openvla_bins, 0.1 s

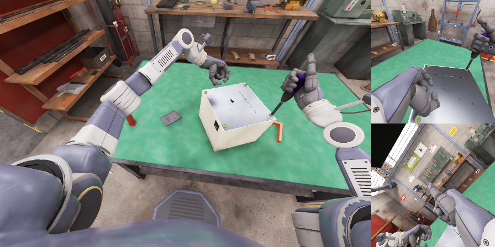R 318 -167 415, -79 -54 29, 61 -71 35, 0, tips 66 95 80, 21 37 72, 5 32 64, -11 30 62, -29 44 74. L 165 -175 553, 38 86 33, -80 49 -35, 6, tips 18 -32 107, 18 -62 107, 6 -43 74, -10 -40 66, -21 -39 59. Base. Camera 1375, 0 -58 -82

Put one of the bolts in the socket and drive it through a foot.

128 128 128 128 128 128 0 128 128 128 128 128 128 128 128 128 128 128 128 128 128 128 128 128 128 128 128 128 17 128 128 128 128 128 128 128 128 128 128 128 128 128 128 128 128 128 128
